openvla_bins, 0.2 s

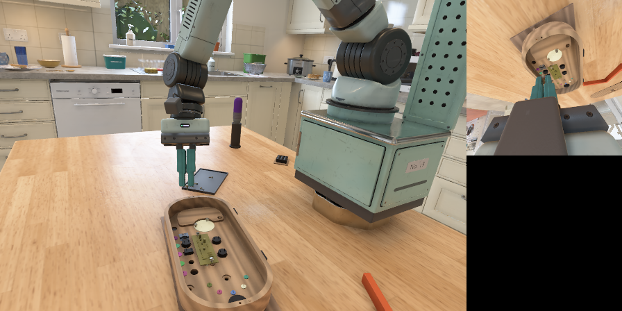R -94 50 573, 3 100 -9, 100 -2 10, 6. Camera 370, 7 -94 -35

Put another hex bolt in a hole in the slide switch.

127 134 114 133 107 128 33
